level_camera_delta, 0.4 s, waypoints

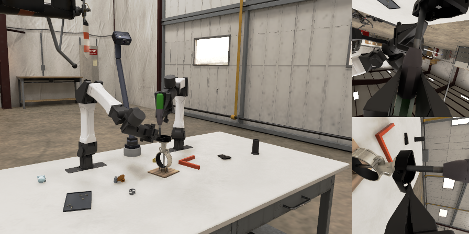R -77 319 1313, 82 33 46, 23 -94 27, 0. L -72 230 1351, -30 30 -90, 95 0 -31, 30. Camera 511, 0 17 99, 100 -2 0

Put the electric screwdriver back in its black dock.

L500483500495500501490
